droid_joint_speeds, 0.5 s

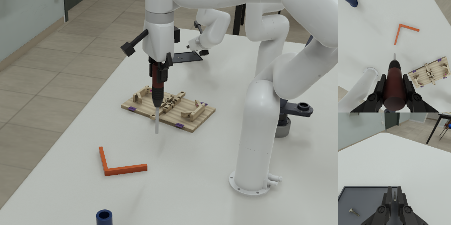R joints -52 9 32 158 -129 50 159, 402 -549 48, 41 -73 -54, -85 -52 6, 11. L joints -2 -36 0 131 1 85 42, 353 334 335, -1 -1 -100, 69 -72 0, 34. Camera 65 1464 896, 19 -84 -51, -97 -24 4

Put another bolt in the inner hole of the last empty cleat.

[0.01, 0.12, -0.02, -0.01, -0.05, 0.10, 0.04, 0.88, 0.00, 0.00, 0.00, 0.00, 0.00, 0.00, 0.00, 1.00]
